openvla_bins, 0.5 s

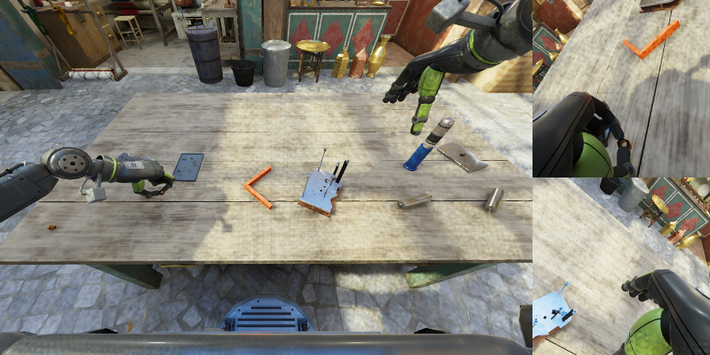R 280 -136 390, 0 64 77, 0 -77 64, 96, tips 15 -12 123, 21 106 124, 4 106 125, -13 107 122, -28 104 102. L -316 44 577, 4 62 79, -77 52 -37, 4, tips 18 -33 107, 19 -58 108, 6 -45 63, -10 -43 56, -22 -42 51. Base. Head 0 50. Camera 554, 0 -64 -77

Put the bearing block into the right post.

128 128 128 128 128 128 255 128 128 128 128 128 128 128 128 128 128 128 128 128 128 128 213 111 119 127 146 149 0 128 128 128 128 128 128 128 128 128 128 128 128 128 128 128 128 128 128 128 128
